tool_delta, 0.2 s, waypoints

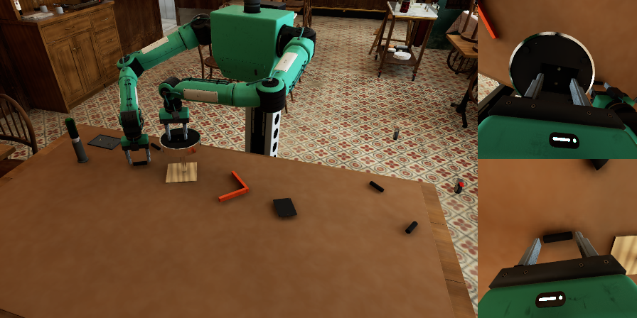R -448 837 1147, 0 100 -1, 98 0 19, 72. L -250 675 1089, 0 100 0, -100 0 -9, 55. Base. Camera 864, 0 59 81, 100 0 0

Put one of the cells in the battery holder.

R500500500500500500462 L500500500500500500510 B500500500
